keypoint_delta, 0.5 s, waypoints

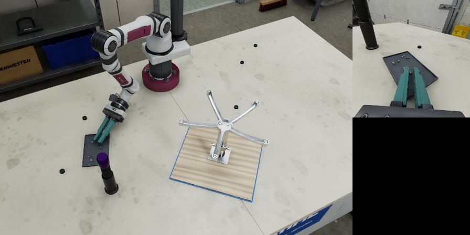R -297 992 759, -46 36 -81, -87 0 50, 11. Camera 1014, 0 75 66, 100 0 0

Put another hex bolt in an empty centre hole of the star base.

R499504500502500500502500499
